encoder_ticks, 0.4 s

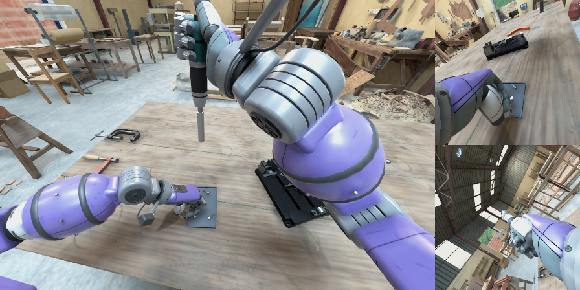R joints 86 11 -45 129 18 -55 132, 441 154 505, 1 98 18, 100 -2 6, 0, tips 64 96 79, 22 35 62, 5 32 59, -11 30 56. L joints 49 62 -47 127 63 -50 5, 366 126 27, -16 -14 -98, -66 75 0, 0, tips 18 -39 106, 19 -54 107, 7 -45 63, -10 -43 57. Torso joints 389. Base. Head 10 42. Camera 182 15 515, 73 13 -67, 18 -98 0
3032,2175,1536,3514,2256,1423,3544,0,64,96,79,22,35,62,5,32,59,-11,30,56,2603,2753,1518,3490,2770,1481,2110,0,18,-39,106,19,-54,107,7,-45,63,-10,-43,57,389,0,0,2048,2164,2527

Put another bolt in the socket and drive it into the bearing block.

3035,2176,1536,3514,2259,1420,3544,0,64,96,79,22,38,60,5,36,56,-11,32,53,2601,2698,1533,3458,2839,1518,2142,0,19,-42,105,20,-50,105,7,-45,64,-10,-43,57,389,0,0,2048,2164,2527
